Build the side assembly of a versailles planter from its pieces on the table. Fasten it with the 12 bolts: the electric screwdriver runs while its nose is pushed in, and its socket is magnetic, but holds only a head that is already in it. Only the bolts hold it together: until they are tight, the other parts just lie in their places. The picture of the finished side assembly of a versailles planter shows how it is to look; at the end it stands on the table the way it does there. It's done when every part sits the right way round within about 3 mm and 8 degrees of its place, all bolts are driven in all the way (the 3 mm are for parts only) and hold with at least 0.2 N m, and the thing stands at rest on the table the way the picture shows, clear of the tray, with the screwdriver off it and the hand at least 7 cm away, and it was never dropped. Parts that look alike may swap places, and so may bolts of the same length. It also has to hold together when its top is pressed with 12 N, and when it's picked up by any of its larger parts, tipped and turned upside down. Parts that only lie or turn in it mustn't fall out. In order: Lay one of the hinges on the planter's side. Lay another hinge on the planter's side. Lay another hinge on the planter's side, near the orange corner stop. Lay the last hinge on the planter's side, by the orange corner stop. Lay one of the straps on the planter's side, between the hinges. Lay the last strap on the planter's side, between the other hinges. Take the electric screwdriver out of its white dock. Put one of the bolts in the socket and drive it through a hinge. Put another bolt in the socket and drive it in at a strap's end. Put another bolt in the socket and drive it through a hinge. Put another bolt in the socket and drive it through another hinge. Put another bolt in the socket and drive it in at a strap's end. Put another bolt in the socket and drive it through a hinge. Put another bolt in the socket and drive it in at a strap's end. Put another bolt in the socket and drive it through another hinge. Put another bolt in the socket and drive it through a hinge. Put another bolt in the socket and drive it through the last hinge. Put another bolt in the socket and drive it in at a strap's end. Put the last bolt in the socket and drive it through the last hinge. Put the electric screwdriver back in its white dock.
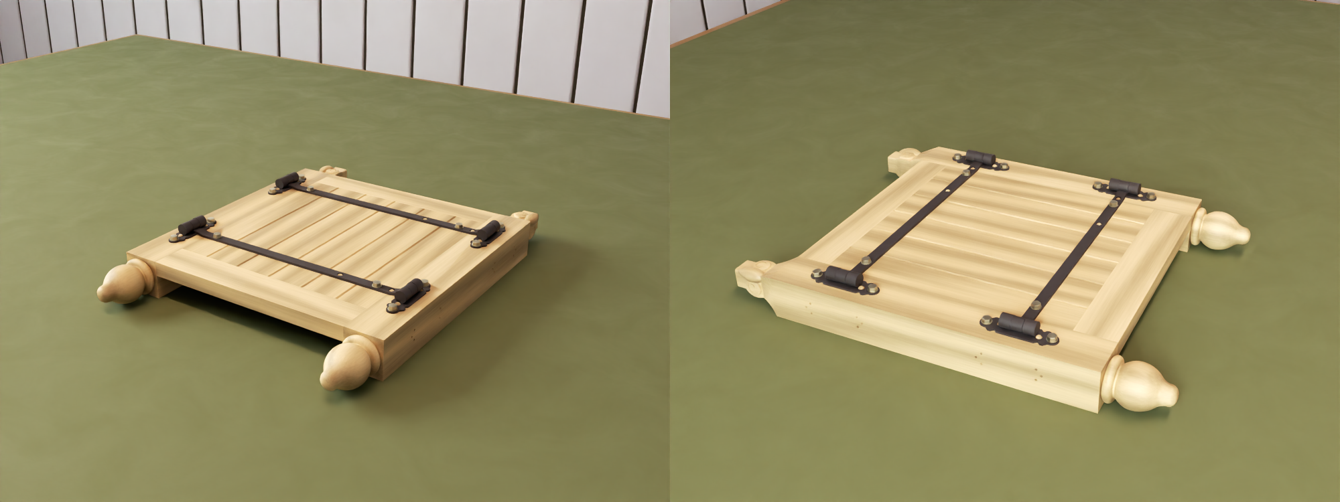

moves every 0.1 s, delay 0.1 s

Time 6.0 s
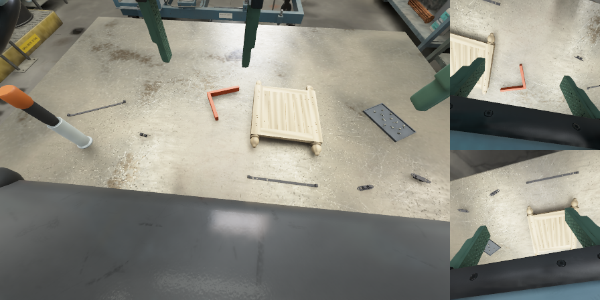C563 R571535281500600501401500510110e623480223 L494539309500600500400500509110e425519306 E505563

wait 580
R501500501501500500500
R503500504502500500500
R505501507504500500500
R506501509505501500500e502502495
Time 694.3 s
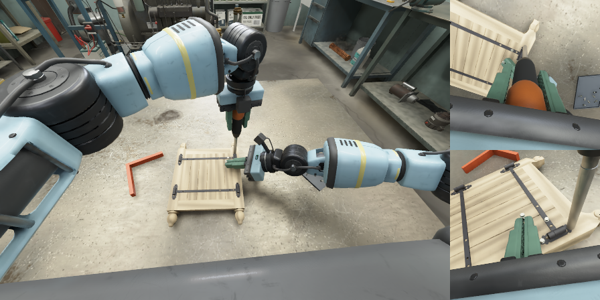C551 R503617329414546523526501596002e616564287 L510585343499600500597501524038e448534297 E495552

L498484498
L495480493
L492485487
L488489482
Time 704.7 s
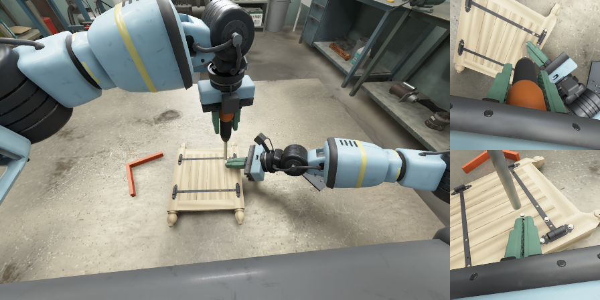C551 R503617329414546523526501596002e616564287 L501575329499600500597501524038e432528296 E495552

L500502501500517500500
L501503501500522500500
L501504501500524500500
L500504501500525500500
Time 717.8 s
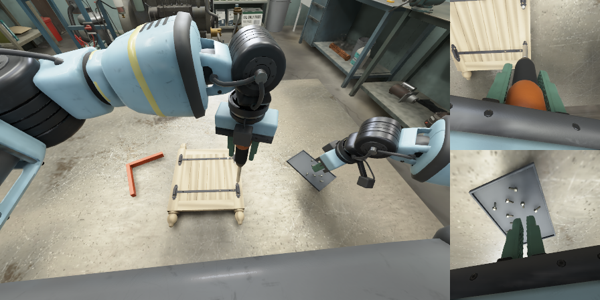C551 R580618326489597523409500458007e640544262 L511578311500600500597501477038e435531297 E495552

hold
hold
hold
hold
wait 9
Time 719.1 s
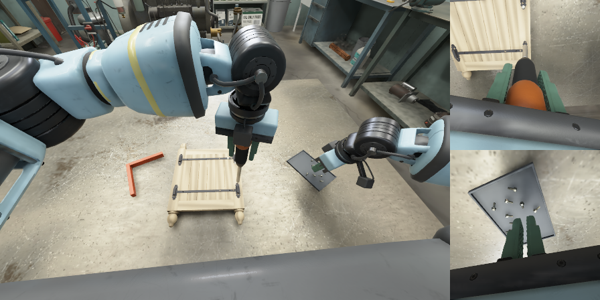C551 R580618326489597523409500459007e640544262 L511578311500600500597501477038e435531297 E495552

hold
hold
hold
hold
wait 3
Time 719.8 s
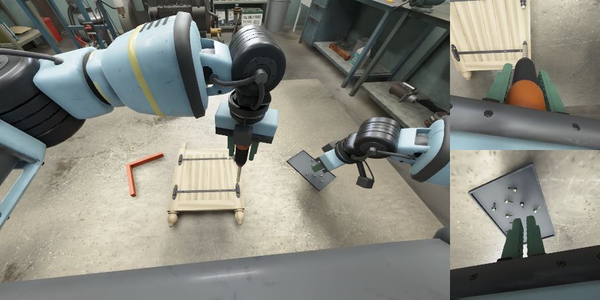C551 R580618326489597523409500459007e640544262 L511578311500600500597501477038e435531297 E495552

hold
hold
hold
hold
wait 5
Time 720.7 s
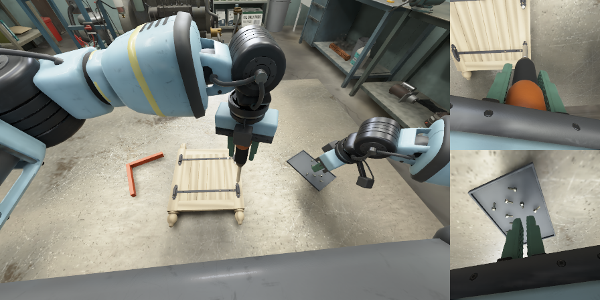C551 R580618326489597523409500459007e640544262 L511578311500600500597501477038e435531297 E495552

hold
hold
hold
hold
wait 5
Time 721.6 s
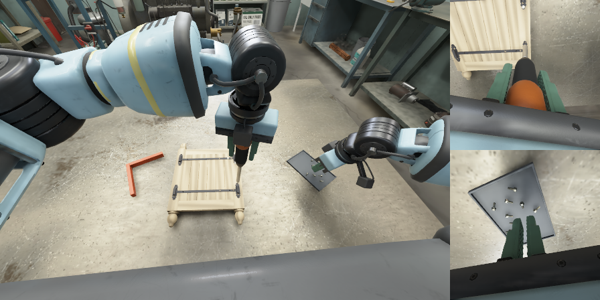C551 R580618326489597523409500459007e640544262 L511578311500600500597501477038e435531297 E495552

hold
hold
hold
hold
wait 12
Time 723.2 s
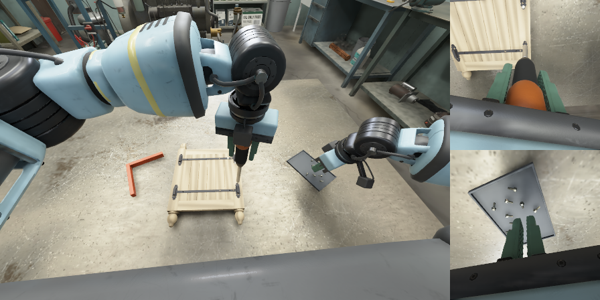C551 R580618326489597523409500459007e640544262 L511578311500600500597501477038e435531297 E495552

hold
hold
hold
hold
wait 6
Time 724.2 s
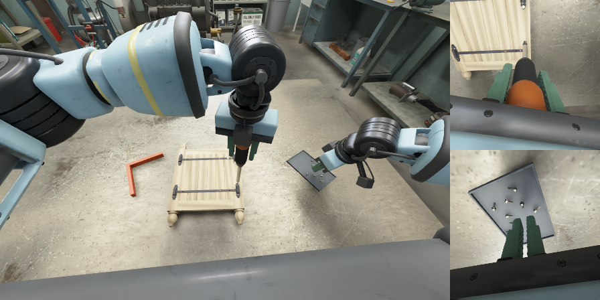C551 R580618326489597523409500459007e640544262 L511578311500600500597501477038e435531297 E495552

hold
hold
hold
hold
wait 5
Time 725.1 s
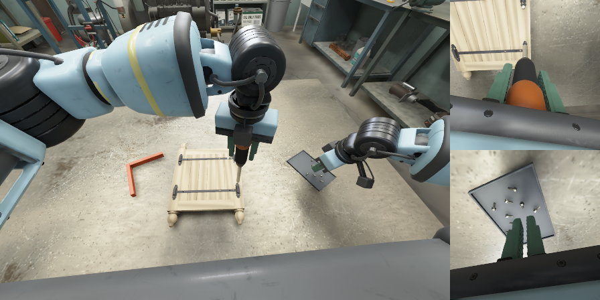C551 R580618326489597523409500459007e640544262 L511578311500600500597501477038e435531297 E495552

hold
hold
hold
hold
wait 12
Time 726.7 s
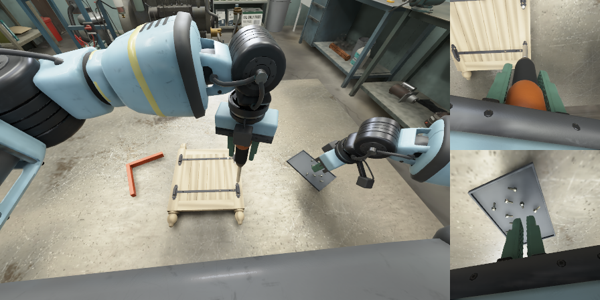C551 R580618326489597523409500459007e640544262 L511578311500600500597501477038e435531297 E495552

hold
hold
hold
hold
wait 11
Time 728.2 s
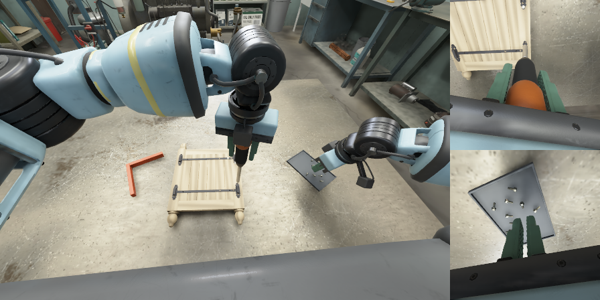C551 R580618326489597523409500459007e640544262 L511578311500600500597501477038e435531297 E495552

hold
hold
hold
hold
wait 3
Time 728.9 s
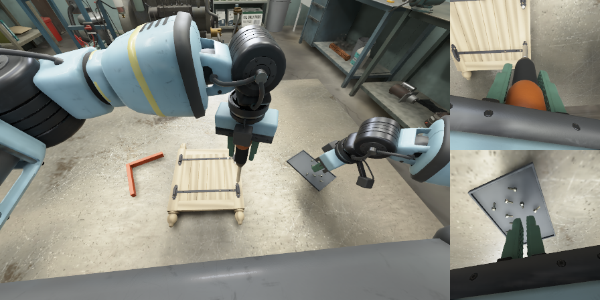C551 R580618326489597523409500459007e640544262 L511578311500600500597501477038e435531297 E495552

hold
hold
hold
hold
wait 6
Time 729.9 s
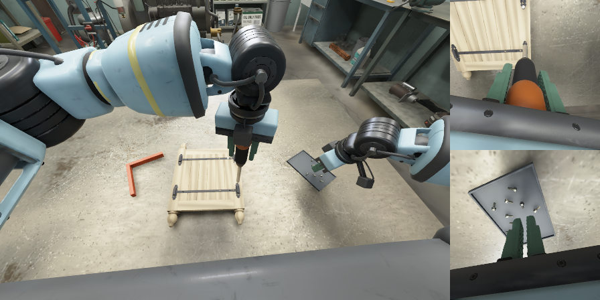C551 R580618326489597523409500459007e640544262 L511578311500600500597501477038e435531297 E495552

hold
hold
hold
hold
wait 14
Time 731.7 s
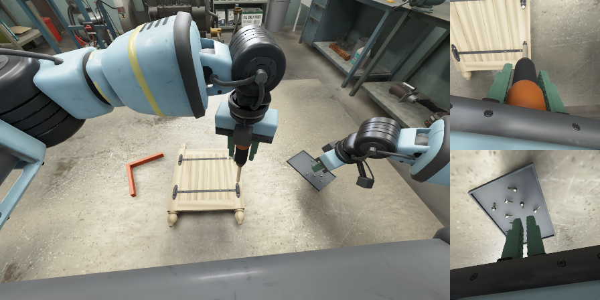C551 R580618326489597523409500459007e640544262 L511578311500600500597501477038e435531297 E495552

hold
hold
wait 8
R500502499 L500501500
R500506499500502500500 L500504501
